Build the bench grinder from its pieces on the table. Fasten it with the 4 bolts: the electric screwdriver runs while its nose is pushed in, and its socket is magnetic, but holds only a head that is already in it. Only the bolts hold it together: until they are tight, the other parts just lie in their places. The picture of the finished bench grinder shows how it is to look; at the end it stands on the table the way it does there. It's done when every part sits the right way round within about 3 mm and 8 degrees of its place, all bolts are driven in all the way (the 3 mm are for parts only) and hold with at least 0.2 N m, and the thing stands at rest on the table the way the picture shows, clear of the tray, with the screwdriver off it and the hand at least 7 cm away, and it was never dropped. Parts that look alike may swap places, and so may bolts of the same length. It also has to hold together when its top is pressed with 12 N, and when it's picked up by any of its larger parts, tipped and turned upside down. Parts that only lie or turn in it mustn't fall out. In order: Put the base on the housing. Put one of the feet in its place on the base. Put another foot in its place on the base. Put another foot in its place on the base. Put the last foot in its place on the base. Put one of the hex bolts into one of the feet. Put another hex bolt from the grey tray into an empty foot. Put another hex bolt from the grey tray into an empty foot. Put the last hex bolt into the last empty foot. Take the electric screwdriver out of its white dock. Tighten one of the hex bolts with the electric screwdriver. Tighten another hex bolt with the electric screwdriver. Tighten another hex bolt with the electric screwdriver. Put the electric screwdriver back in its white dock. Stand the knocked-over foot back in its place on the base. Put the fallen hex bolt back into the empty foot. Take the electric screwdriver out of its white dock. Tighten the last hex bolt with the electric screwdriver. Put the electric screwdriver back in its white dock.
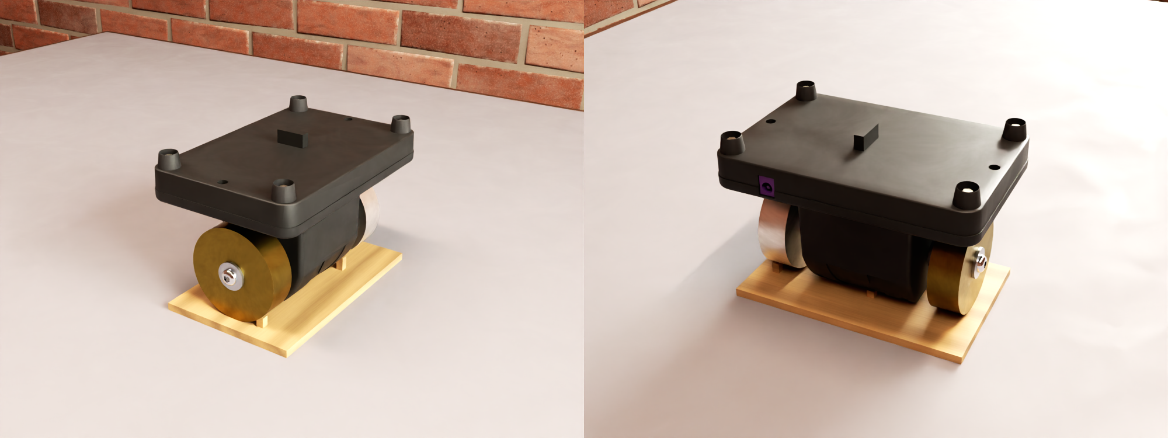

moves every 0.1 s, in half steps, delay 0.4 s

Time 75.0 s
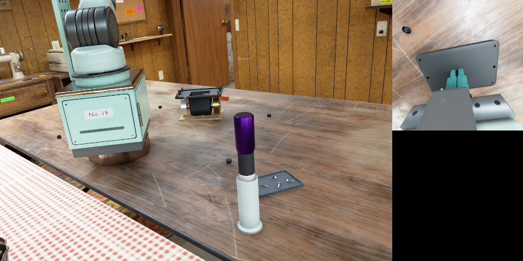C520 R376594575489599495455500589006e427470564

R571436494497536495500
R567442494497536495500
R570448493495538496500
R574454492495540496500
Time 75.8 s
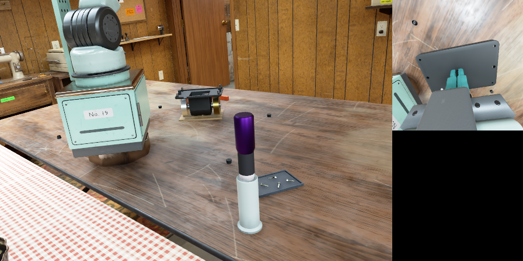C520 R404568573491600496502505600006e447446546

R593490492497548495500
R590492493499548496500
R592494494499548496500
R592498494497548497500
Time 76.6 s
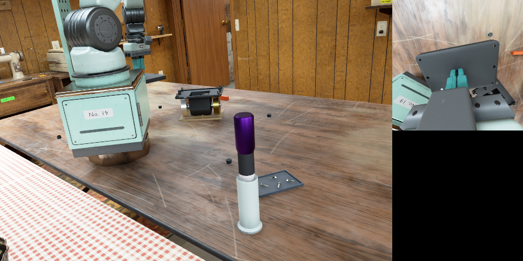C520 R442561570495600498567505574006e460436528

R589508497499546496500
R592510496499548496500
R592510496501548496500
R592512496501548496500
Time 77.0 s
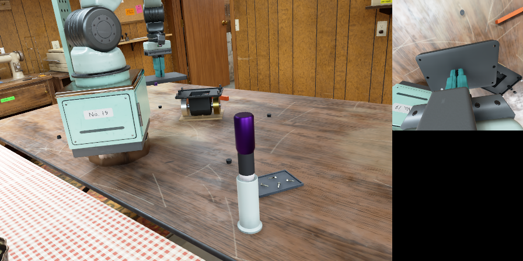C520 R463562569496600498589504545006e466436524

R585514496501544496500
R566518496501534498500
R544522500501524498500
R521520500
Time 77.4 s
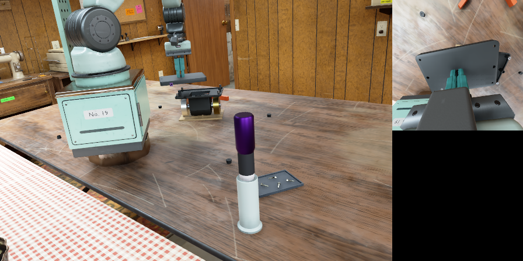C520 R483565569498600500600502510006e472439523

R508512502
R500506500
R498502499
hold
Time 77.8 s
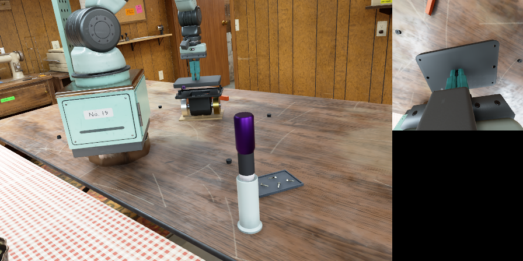C520 R495569568500600500599500486006e478443524

hold
hold
hold
hold
hold
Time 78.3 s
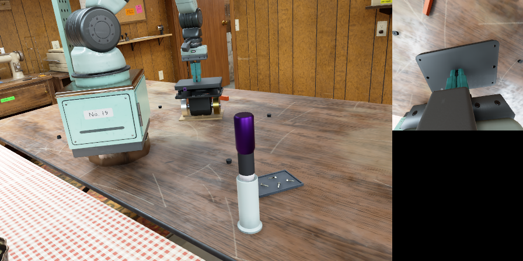C520 R496570568500600500599500487006e479444525

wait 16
R501500498
R500500494499502497500
R499500491
R499500491
R499498489501500498500
R499498489499500496500
R497500489
R497502489499502497500
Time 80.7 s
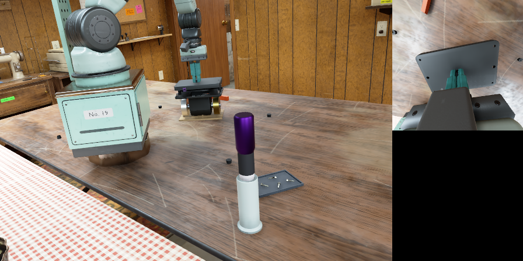C520 R495570567501600500599499486006e478444525

R497502491
R497506495501500498500
R501510498501500498500
R502508501
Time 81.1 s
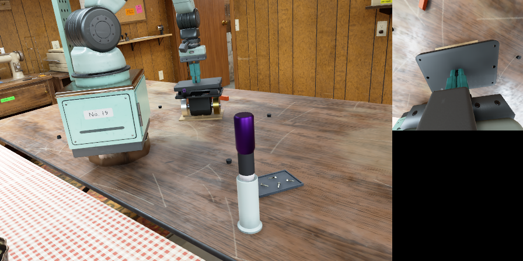C520 R495570564503600499599497485006e476443525

R504506501
hold
R503502499
R503502499499500502500
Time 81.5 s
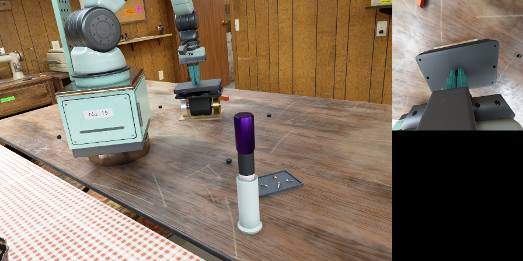C520 R495572563504600499599496485006e475443526

R503502499501500504500
R503504499501500504500
R503504499501500504500
R501504498
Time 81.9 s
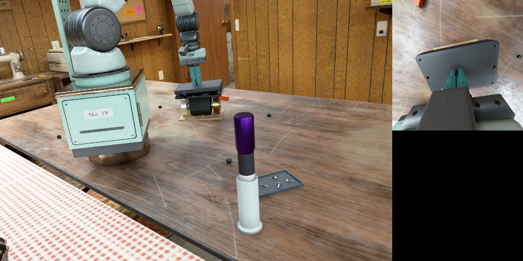C520 R495573563504600499599496485006e476443527

R500504500500500500500
R500506500
R500506500
R500506500
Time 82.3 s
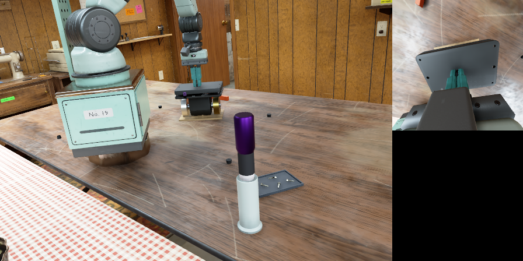C520 R496574563500600500599500485006e479445525

R500506500
R500504500
R499504502
hold
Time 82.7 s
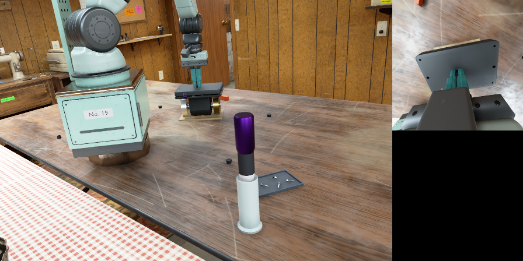C520 R496575563500600500599500485006e480446526

hold
R500500500
hold
hold
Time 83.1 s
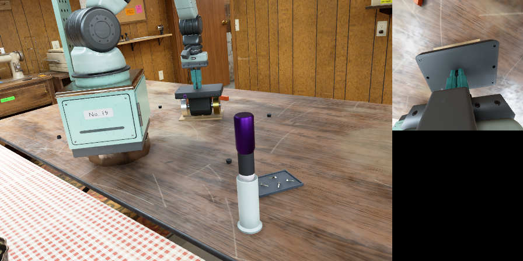C520 R496576563500600500599500485006e480446526

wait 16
R501498498
hold
hold
hold
R500500500
R500502500
hold
hold
hold
hold
hold
hold
hold
hold
hold
R500500500500500500518
hold
hold
hold
hold
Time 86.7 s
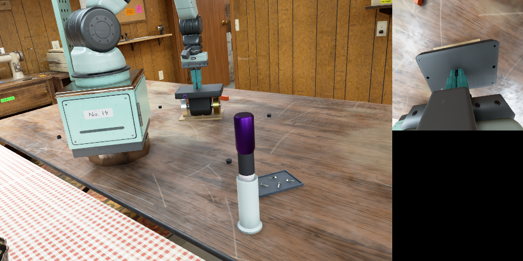C520 R496576563500600500599500485006e480446526

hold
hold
hold
hold
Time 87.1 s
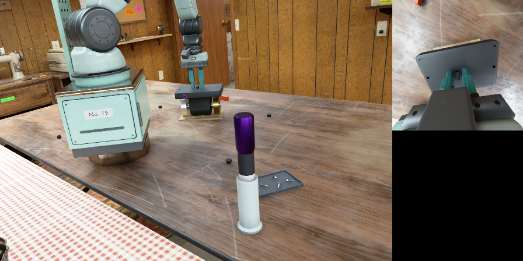C520 R496576563500600500599500485024e480446526

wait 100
R500494500
R500484500500500500508
R491472508502492501500
R479464519501482503500
R463464536501468504500
R451470554502454507500
R445474560504448508500
R446480556506448506500
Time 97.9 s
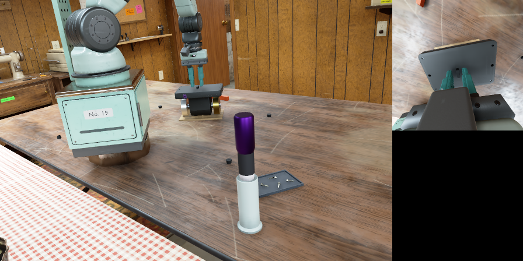C520 R495573564500600500599500487028e479444524

R444486557506448506500
R441494559506446506500
R442504557508446507500
R444512557508448507500
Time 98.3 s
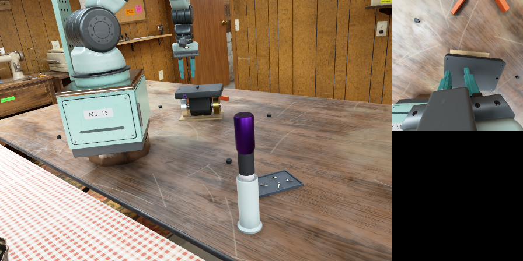C520 R487566572496600501599503513032e478443524

R446524556509450505500
R447536552509454505500
R456552545509460505500
R459570542510462503500
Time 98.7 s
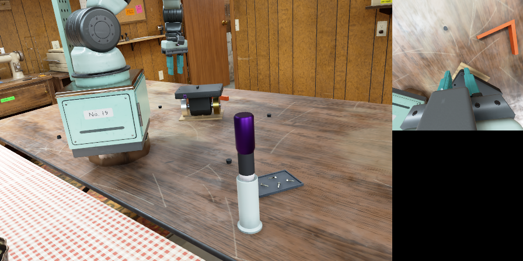C520 R472564586490599503583506556032e479447528

R463580536510466503500
R464584533508468502500
R470578528506474502500
R478570522506482502500
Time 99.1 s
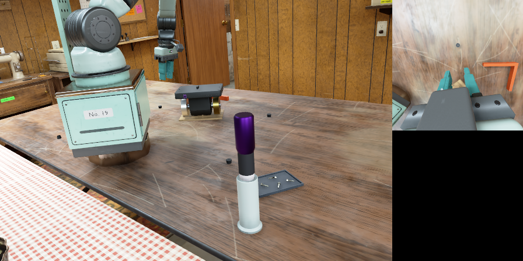C520 R461572598485599505558505581032e482457537

R487554513504488501500
R494532504
R501514503
R502506501
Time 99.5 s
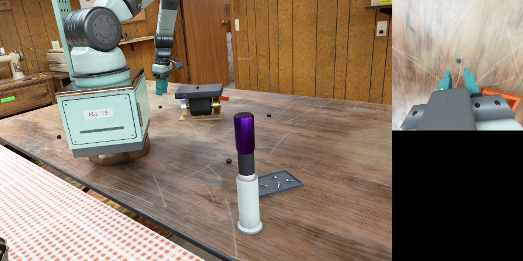C520 R454588604482598506539502592032e482473548

hold
hold
hold
hold
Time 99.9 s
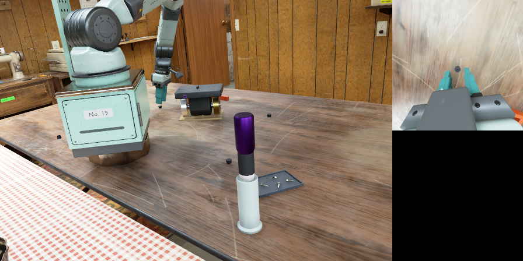C520 R452598607480598506532500595032e482480552

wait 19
R500500500500500500495
R500502500
R500506500
R500510500
R501512498
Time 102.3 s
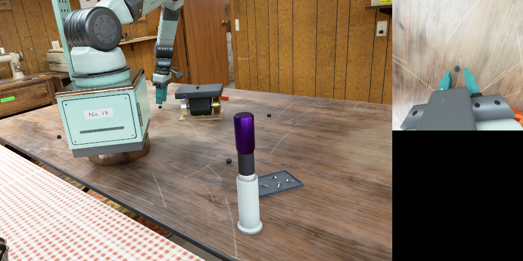C520 R452598607481598506532500595032e482480552

R501514498
R500516500
R498516499
R498512499
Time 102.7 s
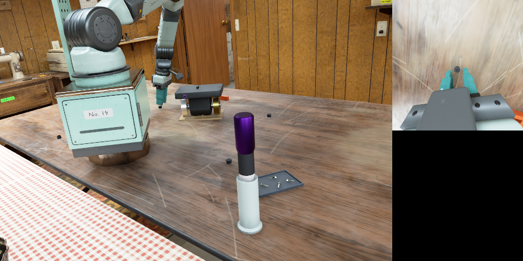C520 R452600607481598506532500595027e482481552

R500506500
R502504501
hold
hold
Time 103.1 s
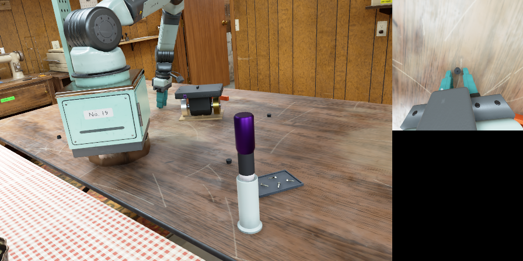C520 R452603606480598506532500595027e482483553

R500500500500500500483
hold
hold
hold
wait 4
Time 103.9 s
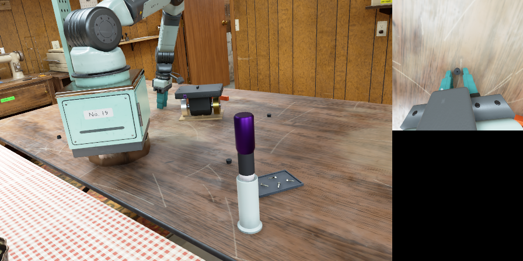C520 R452604606481598506532500595027e482484553

R500500500500500500495
R500500500500500500504
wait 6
R500500500497500495500
R500498500495500488500
R503496499493500477500
R503494499488500467500
